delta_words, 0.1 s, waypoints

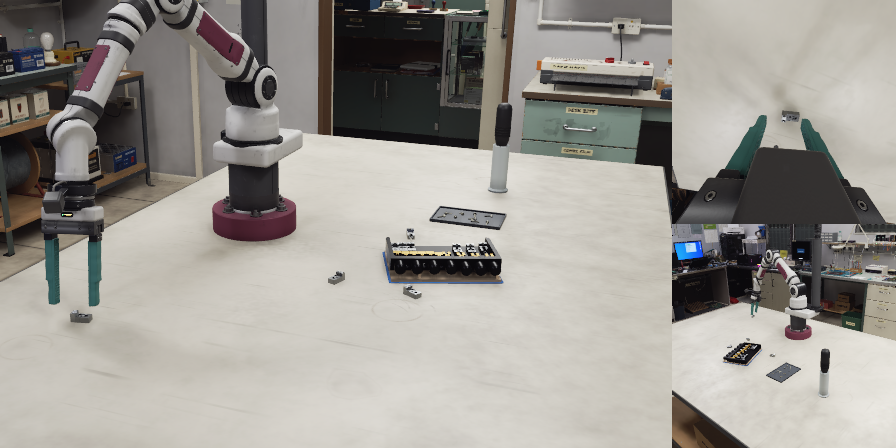R -390 495 1068, -2 98 -21, 100 0 -9, 50. Camera 532, 0 33 94, 100 -1 0

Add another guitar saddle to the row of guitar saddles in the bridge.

R down 4 ccw 1
